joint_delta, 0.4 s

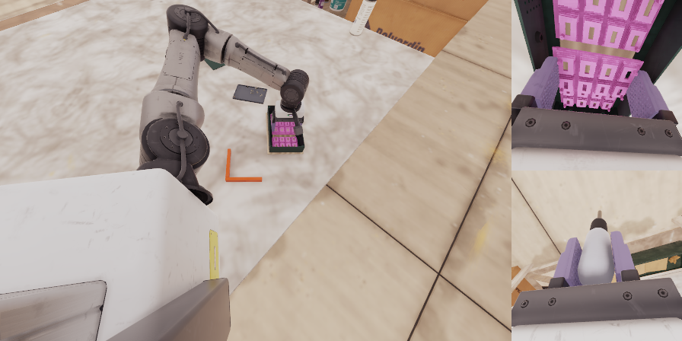R joints 120 51 -98 103 100 -105 -68, 502 -302 1105, 10 -19 -98, -88 -47 1, 34. L joints 57 93 -75 121 83 -74 112, 337 484 813, -1 -1 -100, -99 12 1, 85. Torso joints 218. Base. Camera 167 60 1345, 5 42 -91, 99 -12 0

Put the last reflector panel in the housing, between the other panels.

R501500500499500499500479 L483489487490482525503495 B500500500
